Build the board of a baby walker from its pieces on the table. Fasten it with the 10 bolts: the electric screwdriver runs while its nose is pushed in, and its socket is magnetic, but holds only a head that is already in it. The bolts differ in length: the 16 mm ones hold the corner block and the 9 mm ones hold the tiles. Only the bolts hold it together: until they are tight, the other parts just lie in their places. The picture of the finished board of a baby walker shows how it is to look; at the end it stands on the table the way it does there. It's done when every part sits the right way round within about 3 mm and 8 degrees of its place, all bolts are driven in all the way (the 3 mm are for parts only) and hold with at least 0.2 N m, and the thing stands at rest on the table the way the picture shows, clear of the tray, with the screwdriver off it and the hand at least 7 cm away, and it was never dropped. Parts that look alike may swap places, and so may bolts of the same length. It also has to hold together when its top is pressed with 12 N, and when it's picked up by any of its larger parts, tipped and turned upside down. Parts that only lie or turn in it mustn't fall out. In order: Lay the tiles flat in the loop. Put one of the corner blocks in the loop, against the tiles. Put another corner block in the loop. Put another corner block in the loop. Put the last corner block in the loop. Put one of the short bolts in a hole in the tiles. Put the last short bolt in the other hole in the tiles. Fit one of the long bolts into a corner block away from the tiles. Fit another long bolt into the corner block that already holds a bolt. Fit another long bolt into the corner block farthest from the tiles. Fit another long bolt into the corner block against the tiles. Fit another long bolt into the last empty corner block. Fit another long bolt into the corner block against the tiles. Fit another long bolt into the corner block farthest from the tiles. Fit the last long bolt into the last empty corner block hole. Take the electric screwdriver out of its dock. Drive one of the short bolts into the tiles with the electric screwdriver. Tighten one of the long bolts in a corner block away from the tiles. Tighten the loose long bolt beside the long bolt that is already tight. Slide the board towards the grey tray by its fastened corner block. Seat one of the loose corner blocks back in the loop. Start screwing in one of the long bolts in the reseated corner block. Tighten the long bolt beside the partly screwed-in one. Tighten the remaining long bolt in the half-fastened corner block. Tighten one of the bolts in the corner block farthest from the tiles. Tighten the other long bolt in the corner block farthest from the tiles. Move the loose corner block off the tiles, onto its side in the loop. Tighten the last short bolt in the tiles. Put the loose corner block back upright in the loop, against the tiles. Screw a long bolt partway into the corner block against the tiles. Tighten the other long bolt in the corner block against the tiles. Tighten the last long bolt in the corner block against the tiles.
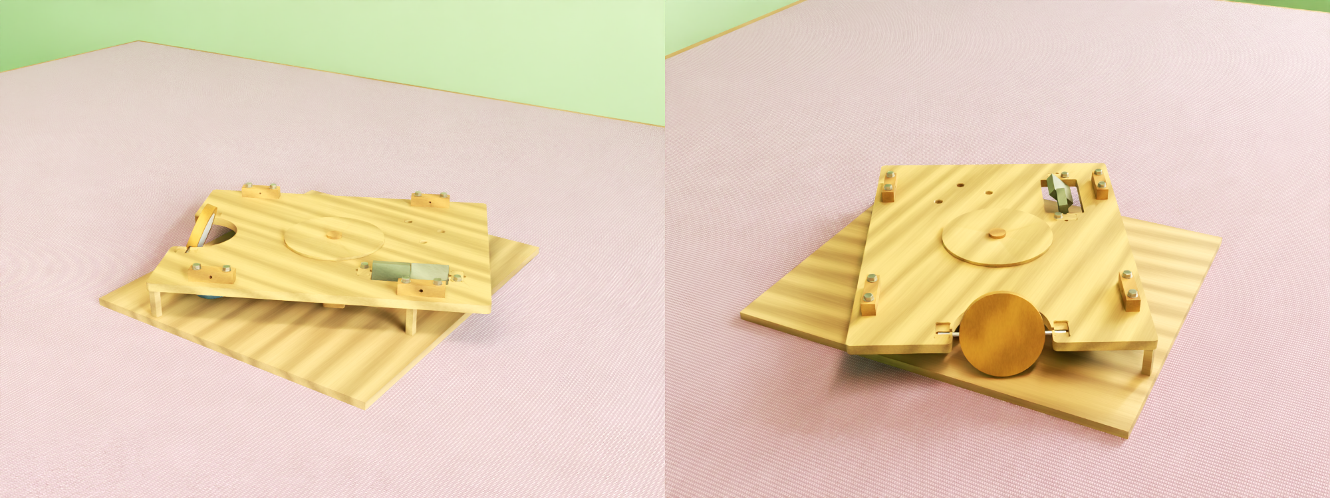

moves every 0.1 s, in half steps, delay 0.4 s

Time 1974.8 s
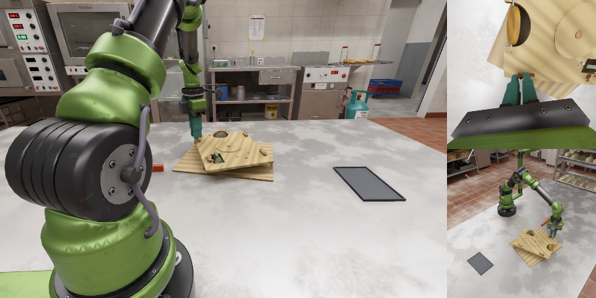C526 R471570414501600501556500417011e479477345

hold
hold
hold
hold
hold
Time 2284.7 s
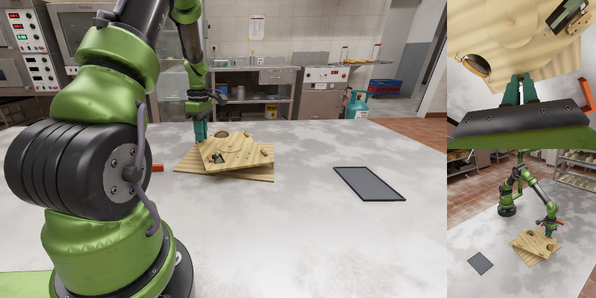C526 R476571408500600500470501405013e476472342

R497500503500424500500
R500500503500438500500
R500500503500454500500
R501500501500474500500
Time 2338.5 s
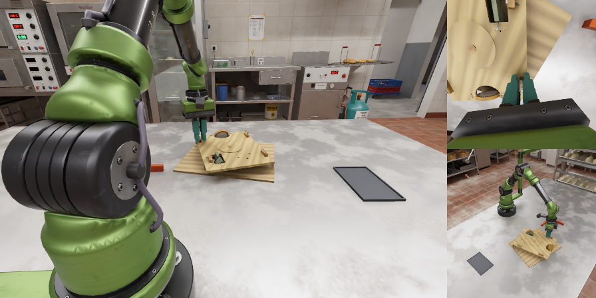C526 R475571408501600500410501456012e471472342

R502500504499422499500
R500500503499422499500
R500500503500422500500
R500502503500424500500
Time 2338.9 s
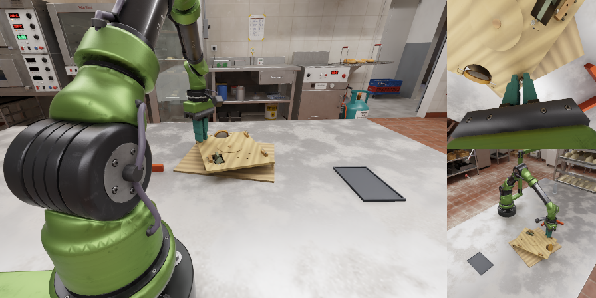C526 R475571408500600500443500418012e476472342

R502502504500424500500
R499500504500422500500
R497500503500428500500
R497498503500444500500
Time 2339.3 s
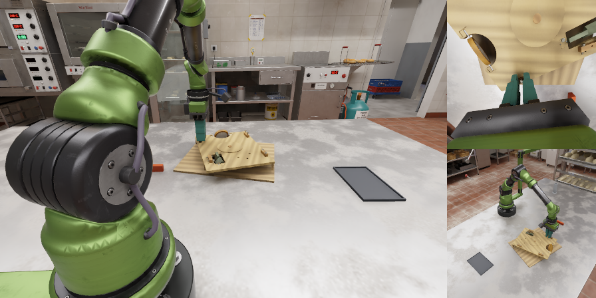C526 R476571409500600500504500400012e479473342

R499498501500462500500
R500500500500480500500
hold
hold
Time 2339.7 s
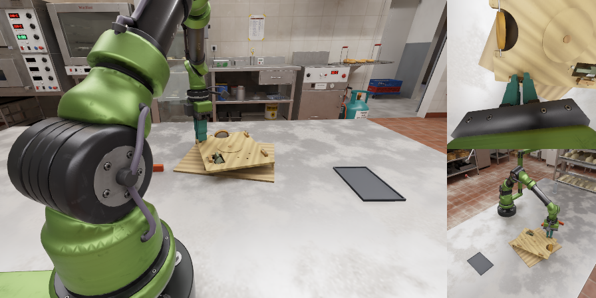C526 R475571410500600500554500416012e483475342

hold
hold
hold
hold
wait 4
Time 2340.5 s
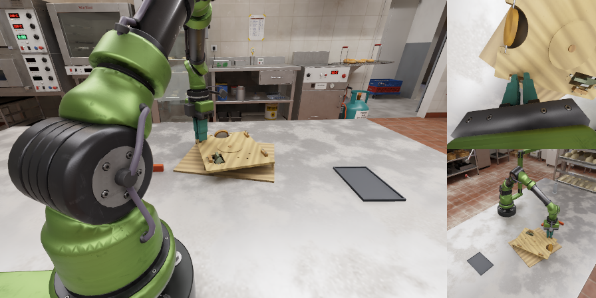C526 R475571410500600500565500424012e484475342

hold
R500500500500500500497
hold
hold
hold
R500500500500500500497
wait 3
R500500500500504500500
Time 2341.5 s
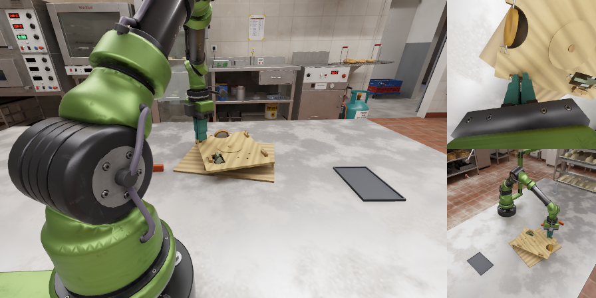C526 R475571410500600500565500424005e484475342

R500500500500518500508
R500498500500536500500
R500498497500556500500
R500498497500570500500
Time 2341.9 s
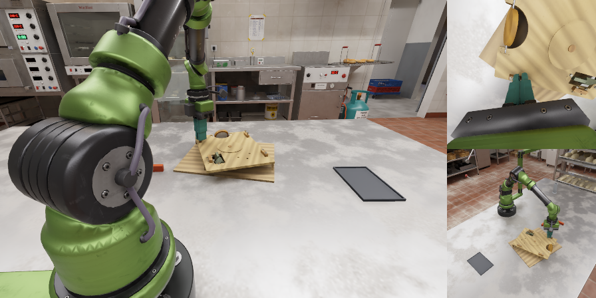C526 R475571410500600500564500423005e484475342

R500498494500576500500
R500498494500576500500e491494498
R500500494500578500500
R501500496500578500500
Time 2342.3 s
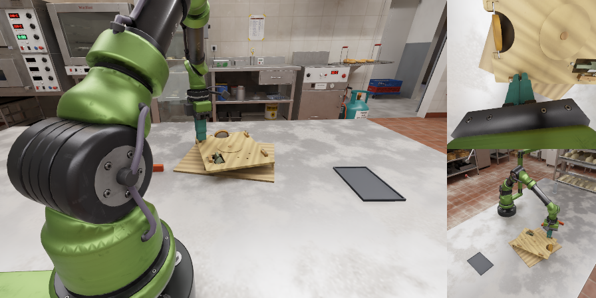C526 R475571410500600500537500407005e482475342

R500500497500578500500
R500500497500578500500
R498500496500578500500
R498500496500578500500
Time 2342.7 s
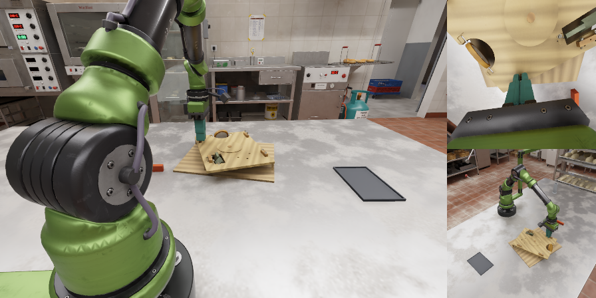C526 R475571409500600500481500402005e479473342

R497500497500576500500
R497500497500576500500
R497500497500578500500
R497500497499578501500
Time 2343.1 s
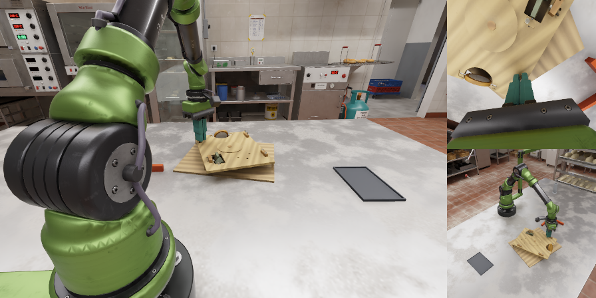C526 R475571408500600500431501428005e476472342

R497500497499578501500
R497500500500578500500
R496500502500578500500
R496500502500578500500
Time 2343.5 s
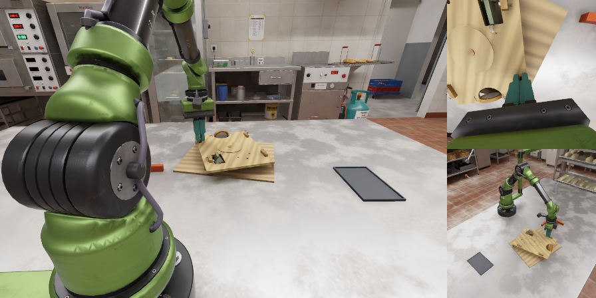C526 R475571408501600501403501477005e471471342

R497500500500578500500
R496500502500576500500
R497500503500576500500
R497500503500578500500
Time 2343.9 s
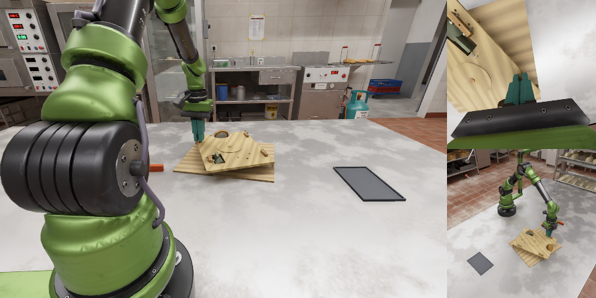C526 R474571408500600500406500533006e467471342

R499500504501578499500
R499500504501578499500
R499500504501578501500
R499500504501574501500
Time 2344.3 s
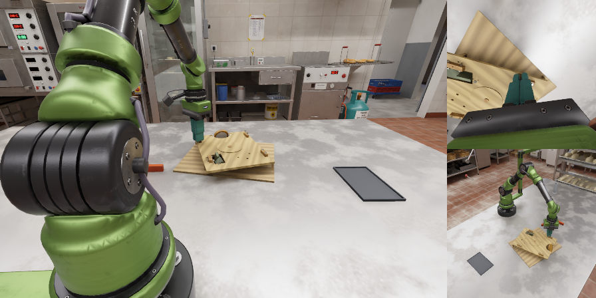C526 R473571408500600500439500579005e463472343

R499500504500560500500
R499500504500542500515
R500500503501520499506
R499500501501506499500
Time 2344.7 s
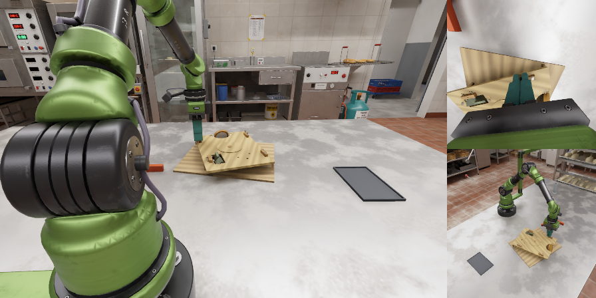C526 R473571409500600500492500600005e458473344

hold
R500498503501494501497
R500500500501480501500
R501500499500464500500
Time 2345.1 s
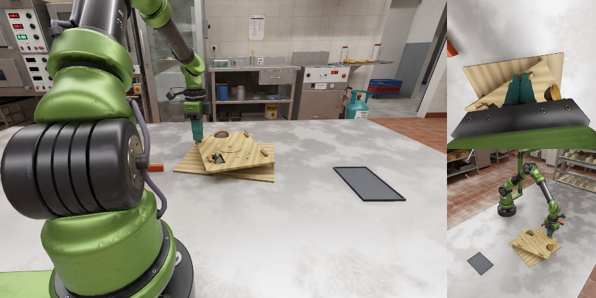C526 R473571409501600500518500598013e455474344

R500500497499444499497
R500500497500430500500
R500500497500424500500
R503500497500424500500
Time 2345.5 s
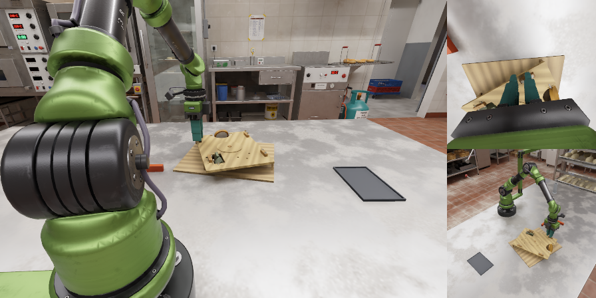C526 R473571409500600501509499600017e456473344

R503500497500422500500
R503500497500422500500
R503500497500422500500
R504500496499422499503
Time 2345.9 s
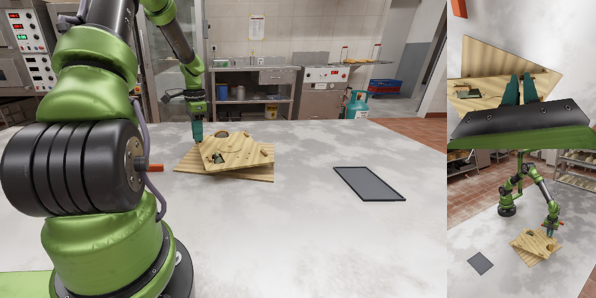C526 R473571409500600500459500591014e459472344

R504500496499424499500
R504500498500424500500
R503500500500422500500
R504500498500422500497
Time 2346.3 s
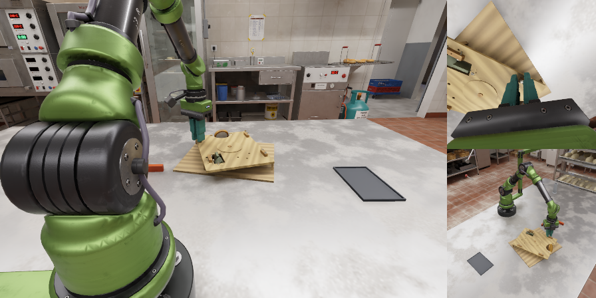C526 R473571408500600501416500554014e464471343

R504500498500422500500
R504500501500422500500
R503500503499424499500
R504500501499424499500
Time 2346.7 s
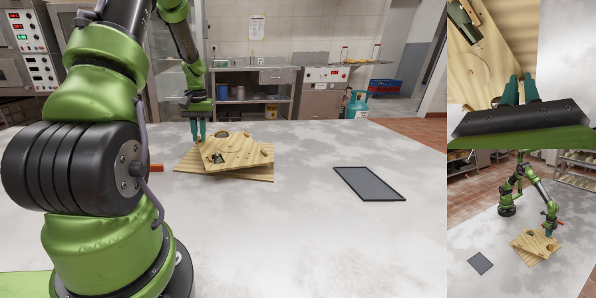C526 R474571408500600500400500500017e468471342

R503502503500422500500
R504502504500422500500
R502500504500422500500
R500498503500422500503
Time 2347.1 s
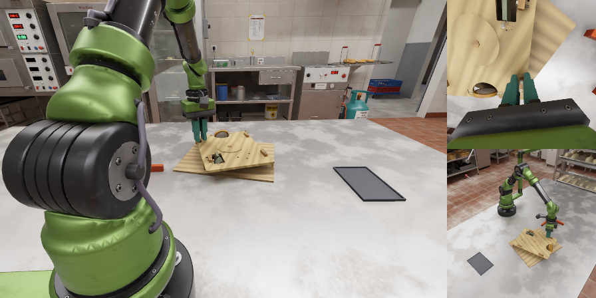C526 R475571408501600500416501446014e473471342

R500498503500422500500
R502500504500424500500
R500500503499424499497
R500502503499422499500
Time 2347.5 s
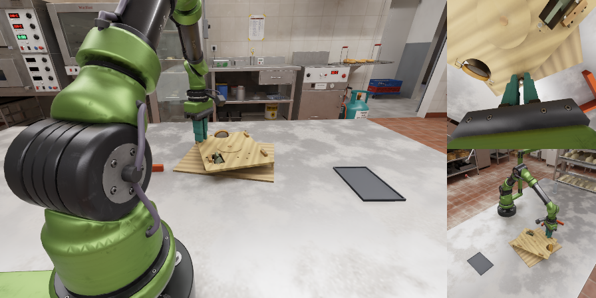C526 R475571408500600500459500409014e477472342

R499502504500422500500
R499500504500426500497
R500498503500440500500
R500500503500458500500
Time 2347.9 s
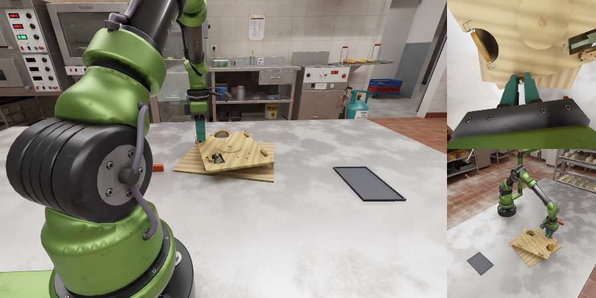C526 R475571409501600500515500401017e480474342

R501500501500478500500
R500500500
hold
hold
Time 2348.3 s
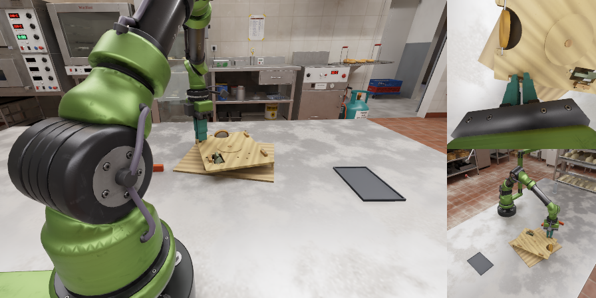C526 R475571410500600500560500420011e483475342

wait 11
R501500501
R501500501501504501500
R501500501500514503500
R501498499500528500500
R501498499500544500500
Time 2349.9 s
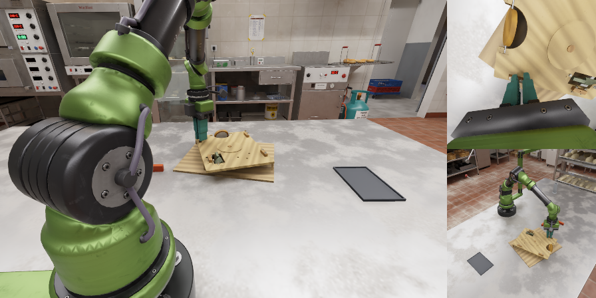C526 R475571410500600500564500423011e484475342

R501498499500554500500
R501500499500556500500
R500500497500556500500
R500500497500556500500
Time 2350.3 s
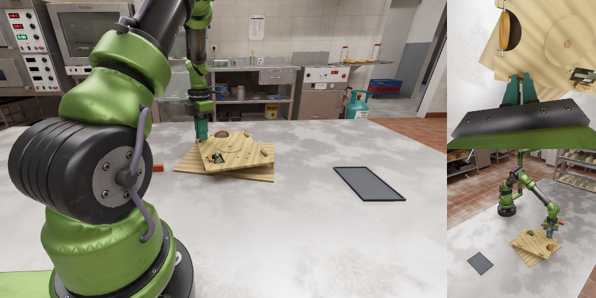C526 R476570410500600500552500415011e484475342

R500500497500556500500
R500500497500556500500
R500500497500558500500
R498500496499558501500
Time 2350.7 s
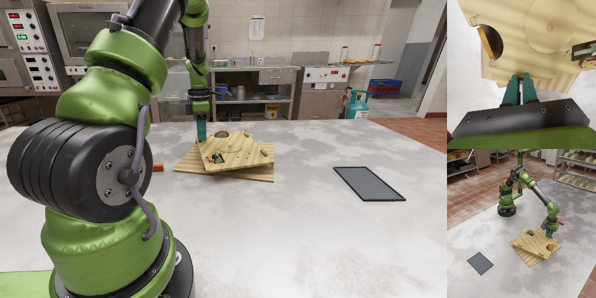C526 R476571409500600500513500401011e481474342

R498500496499556501500
R497500497500556500500
R499500499500552500500
R500500500500542500500
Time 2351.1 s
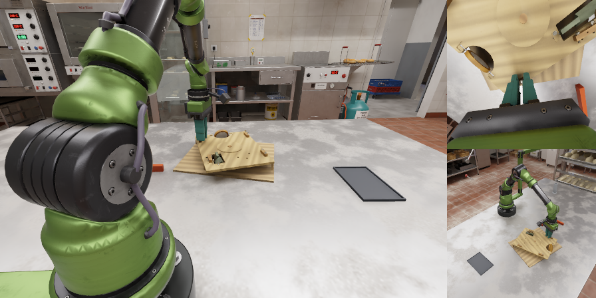C526 R476570409500600500471500404011e478473342

R500500500500528500500
R497500503
R494500503
R496502502500500500500
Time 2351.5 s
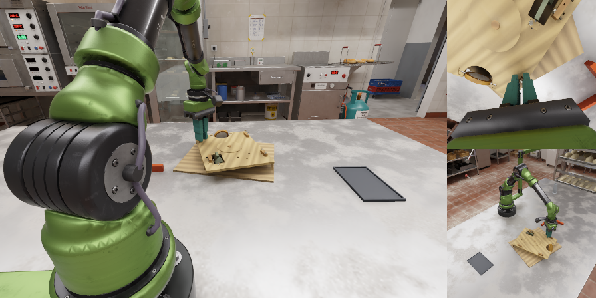C526 R476570408500600500437500423011e475472342

R497500503
R497500503
hold
hold
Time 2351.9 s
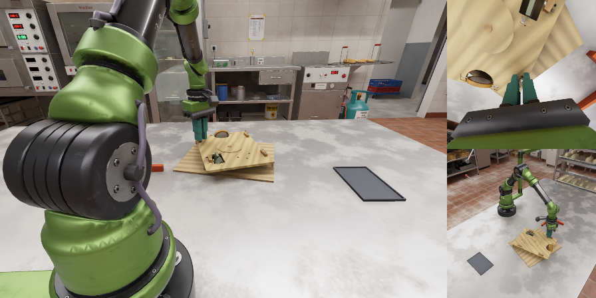C526 R475570409500600500430500428011e474472342

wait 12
R497500500
hold
R499500501
hold
hold
